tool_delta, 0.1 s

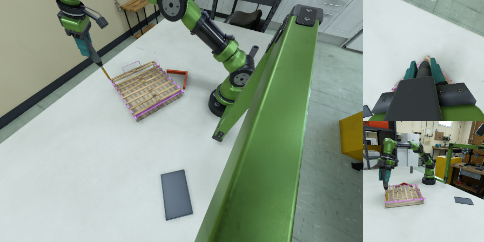R -391 300 498, -32 95 -1, -6 -1 100, 35. Camera 528, 0 88 47, 100 0 0

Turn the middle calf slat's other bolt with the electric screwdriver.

R501499494500500500465
